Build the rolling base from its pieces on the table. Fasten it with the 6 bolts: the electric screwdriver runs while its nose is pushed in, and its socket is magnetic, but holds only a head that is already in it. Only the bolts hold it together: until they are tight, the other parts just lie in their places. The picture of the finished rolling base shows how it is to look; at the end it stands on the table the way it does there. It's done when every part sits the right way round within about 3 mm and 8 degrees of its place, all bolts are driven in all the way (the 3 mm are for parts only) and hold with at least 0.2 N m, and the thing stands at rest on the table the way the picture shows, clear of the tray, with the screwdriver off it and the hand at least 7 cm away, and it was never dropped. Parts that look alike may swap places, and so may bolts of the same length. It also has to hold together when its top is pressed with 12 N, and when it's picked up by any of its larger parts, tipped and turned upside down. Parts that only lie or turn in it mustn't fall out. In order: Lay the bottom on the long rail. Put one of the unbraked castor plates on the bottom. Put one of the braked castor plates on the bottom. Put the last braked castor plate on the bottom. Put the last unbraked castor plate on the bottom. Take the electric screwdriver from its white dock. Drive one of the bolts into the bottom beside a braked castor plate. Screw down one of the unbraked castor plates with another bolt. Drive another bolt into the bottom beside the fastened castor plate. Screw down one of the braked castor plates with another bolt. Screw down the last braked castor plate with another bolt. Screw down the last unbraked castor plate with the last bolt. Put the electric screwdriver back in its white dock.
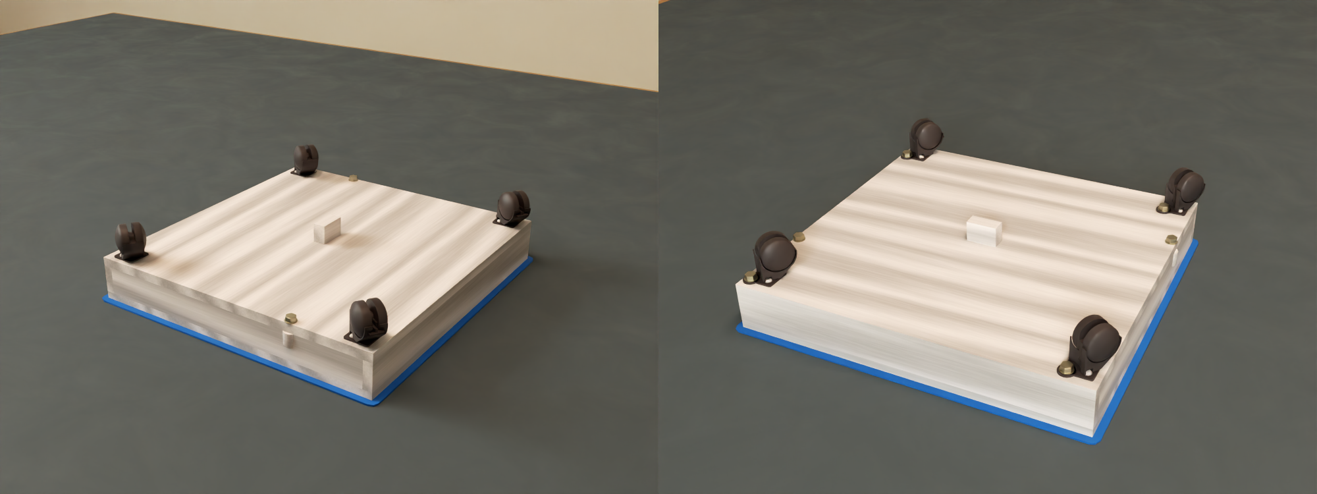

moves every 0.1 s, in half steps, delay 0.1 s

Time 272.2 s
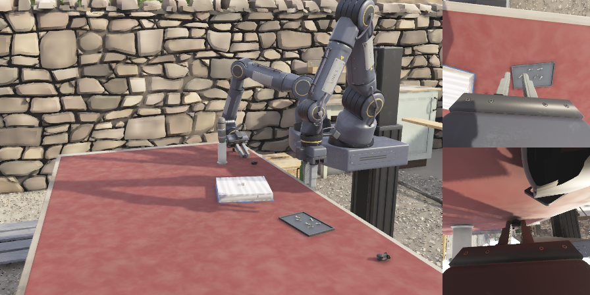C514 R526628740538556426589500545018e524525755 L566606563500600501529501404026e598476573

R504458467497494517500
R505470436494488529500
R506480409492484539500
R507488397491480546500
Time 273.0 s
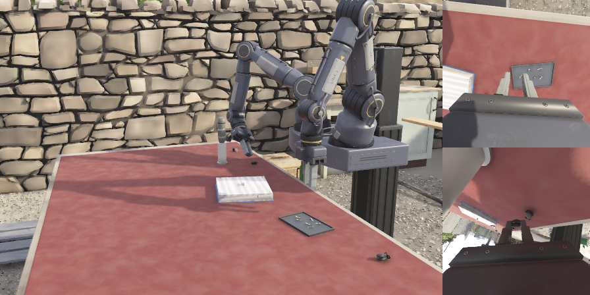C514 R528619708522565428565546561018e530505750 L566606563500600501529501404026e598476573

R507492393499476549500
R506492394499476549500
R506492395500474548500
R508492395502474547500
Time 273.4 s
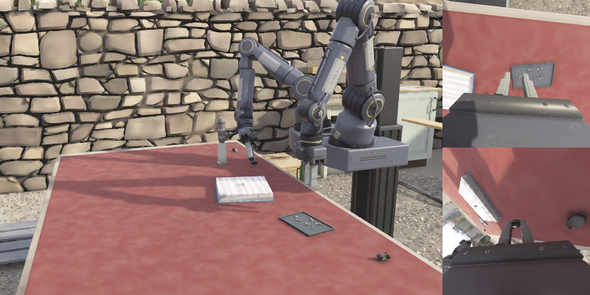C514 R530618684510571430531565570018e532502750 L566606563500600501529501404026e598476573

R511492396504474547500
R511494396507472548500
R507492397509472547500
R504490395509472547500
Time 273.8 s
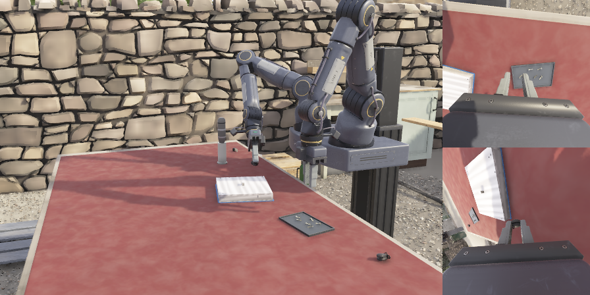C514 R532617662500575434493566575018e529517758 L566606563500600501529501404026e598476573

R502490391509474547500
R505490392510472546500e428556388
R508490395512472545500 Le499500498
R509492392517470545500
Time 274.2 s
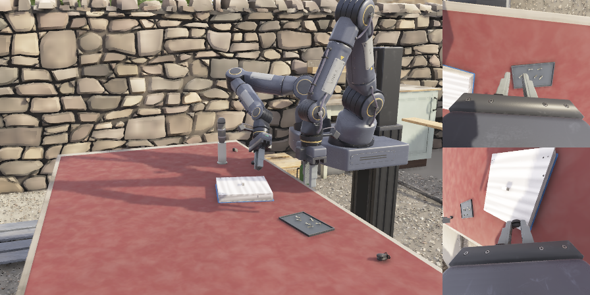C514 R533614639487578438456551573018e516537745 L566606563500600501529501404026e598476573

R509492396518470543500e469476334
R508490395518470543500 Le498498501
R508492395519470542500
R509492396520470539500e524460348 L501498502
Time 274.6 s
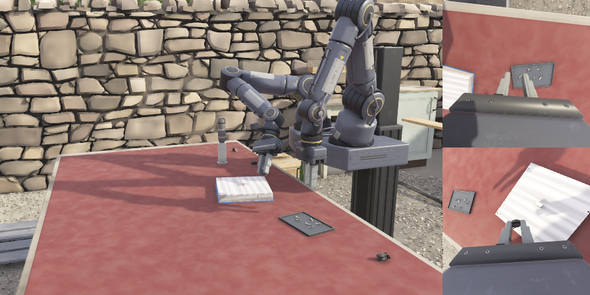C514 R535613616475579444428523565018e508533710 L566606563500600501529501404026e597476572

R508502417519476531500 Le500500500
R506522442513484523500
R504534470506490513500
R501534493
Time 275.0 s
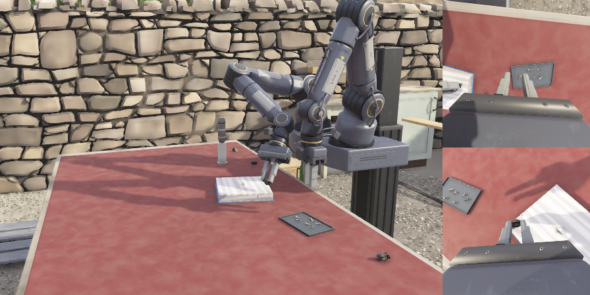C514 R536616599467579449416499554018e514529683 L566606563500600501529501404026e598476573

R502524504
R501508502500500500500
hold
hold
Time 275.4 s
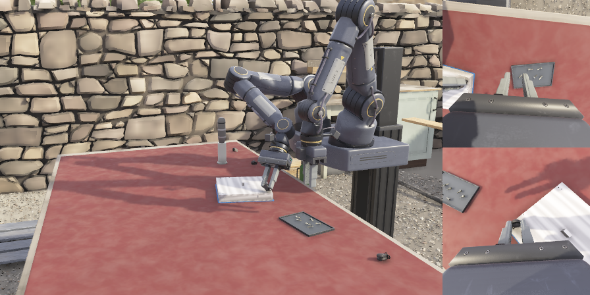C514 R536620599467579449415499553018e514532680 L566606563500600501529501404026e598476573

R502498504
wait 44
R504502503
R506506504499500498500
R506506504
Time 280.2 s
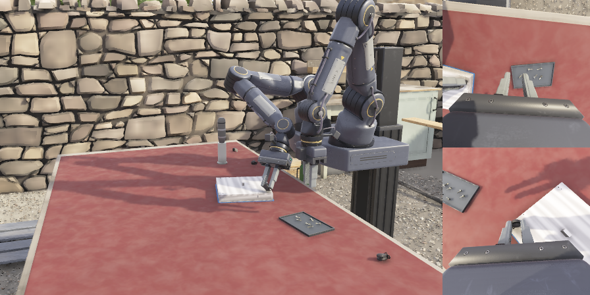C514 R536620599467579449415499553018e514532680 L566606563500600501529501404026e598476573

R504504503
R502504504
R501504502
R501502502e496510506
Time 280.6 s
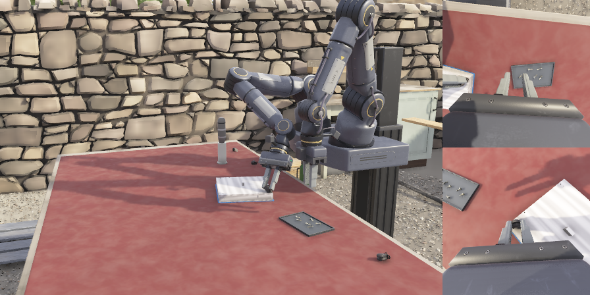C514 R537622599467579449415499553018e514533680 L566606563500600501529501404026e598476573

hold
hold
hold
hold
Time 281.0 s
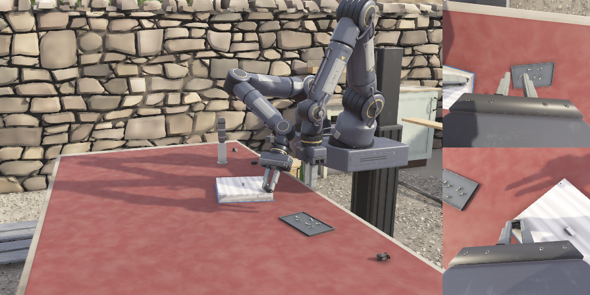C514 R537622599467579449415500553018e514535681 L566606563500600501529501404026e599476573

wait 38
R501500502500500500514
R501500502500500500512
hold
hold
hold
hold
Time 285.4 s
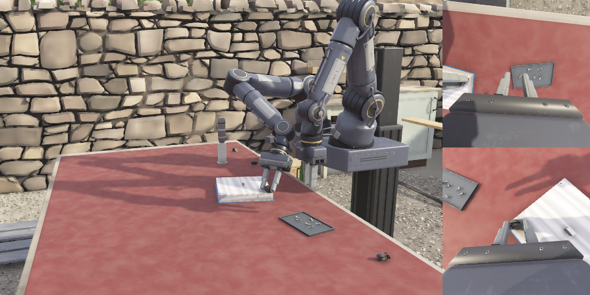C514 R537622599468579449415500553030e514535681 L566606563500600501529501404026e599476573

hold
R505490506
R509480514
R510476517500500500505
R509478515
R507484510
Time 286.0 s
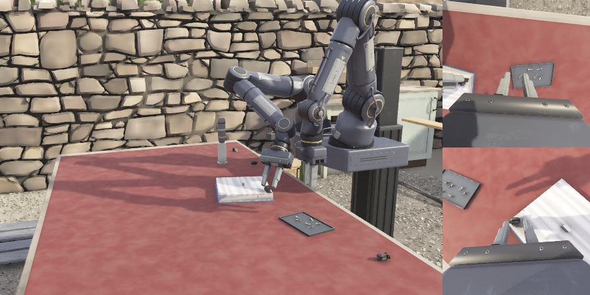C514 R538619601467579449415500553030e514532682 L566606563500600501529501404026e599476573

hold
hold
R501500502498500501497
hold
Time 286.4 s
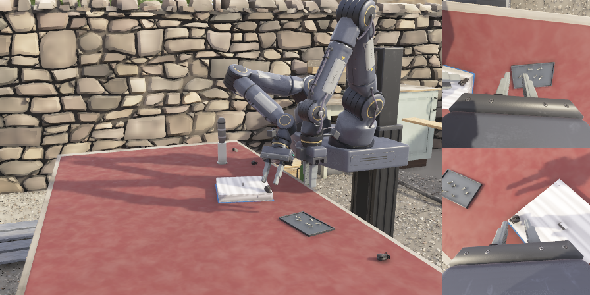C514 R539617602468580449415500553035e514530683 L566606563500600501529501404026e599476573

R501500502500500500500
hold
R501498502
hold
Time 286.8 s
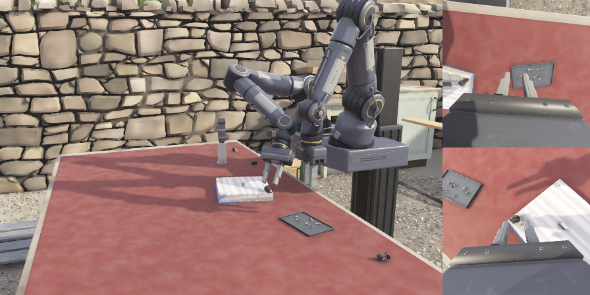C514 R539617602468579449415500553032e514531683 L566606563500600501529501404026e599476573

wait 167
R501492502
R501480502
R504474503
R502476504
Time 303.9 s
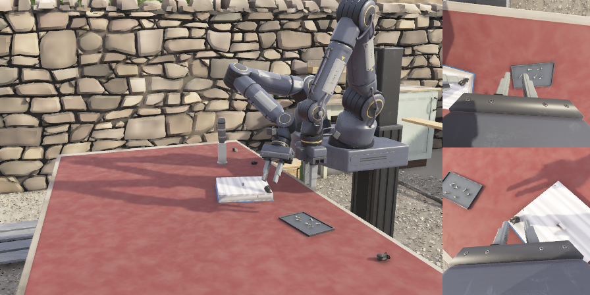C514 R539615602467579448415500553032e514529683 L566606563500600501529501404026e599476573

R501484502
hold
hold
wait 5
B500501500
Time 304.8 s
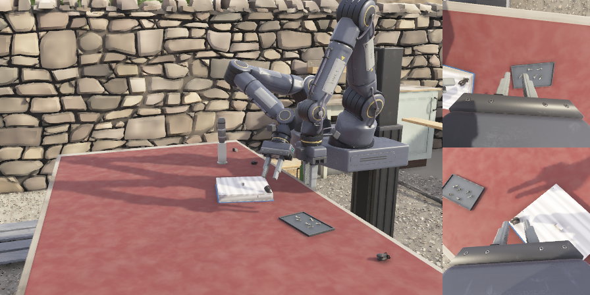C514 R539612602468579449415500553032e515526684 L566606563500600501529501404026e599476573

B500510500
B500525500
L503500496500500500500 B500539500
B500543500
